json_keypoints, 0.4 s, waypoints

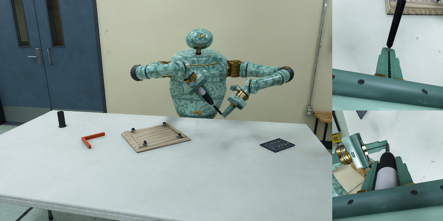R 516 32 234, -17 63 -76, 20 -73 -65, 31. L 488 133 127, 18 -67 -72, -97 -26 0, 2. Base. Camera 1825 -62 578, -95 -9 -30, -9 100 -2
{"right": {"points": [535.8, -43.2, 324.8, 510.6, 50.8, 250.1, 520.8, 13.4, 217.0]}, "left": {"points": [466.0, 213.9, 213.4, 477.6, 130.5, 127.1, 498.4, 136.2, 127.2]}, "base": [0.0, 0.0, 0.000]}

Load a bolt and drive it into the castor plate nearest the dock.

{"right": {"points": [534.9, -40.4, 322.5, 512.8, 42.4, 237.9, 516.8, 27.7, 224.9]}, "left": {"points": [465.9, 213.9, 213.5, 478.0, 130.6, 127.3, 497.8, 136.0, 127.3]}}
